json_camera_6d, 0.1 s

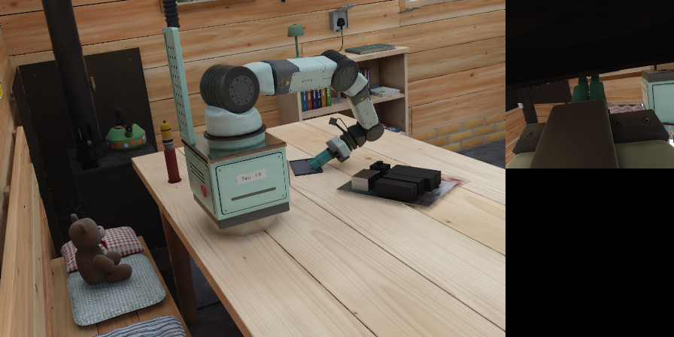R 208 -15 1808, -83 55 9, 10 32 -94, 7. Camera 622, -11 -94 -33
{"arm": {"position": [0.208, -0.015, 1.808], "rotation": [0.546, 0.774, 0.320, 0.105, 0.316, -0.943], "gripper": 0.007}}

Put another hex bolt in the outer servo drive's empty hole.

{"arm": {"position": [0.208, -0.015, 1.807], "rotation": [0.546, 0.774, 0.319, 0.105, 0.315, -0.943], "gripper": 0.000}}
